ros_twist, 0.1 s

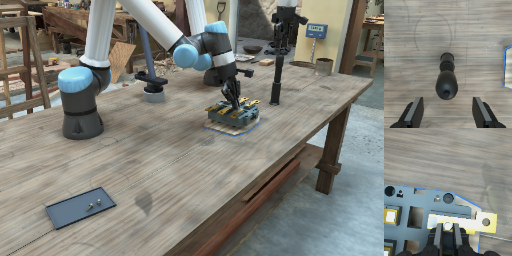R 473 -24 106, 33 6 -94, 20 -98 1, 11. L 463 331 278, 0 0 -100, 0 -100 0, 56. Camera 1072 -979 520, -59 69 -42, 76 65 1

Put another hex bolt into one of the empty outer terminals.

right_twist: {linear: {x: 0.001, y: 0.001, z: -0.013}, angular: {x: 0.00, y: 0.00, z: 0.00}}
right_gripper: {position: 0.008}
left_twist: {linear: {x: 0.000, y: 0.001, z: 0.000}, angular: {x: 0.00, y: 0.00, z: 0.00}}
left_gripper: {position: 0.056}
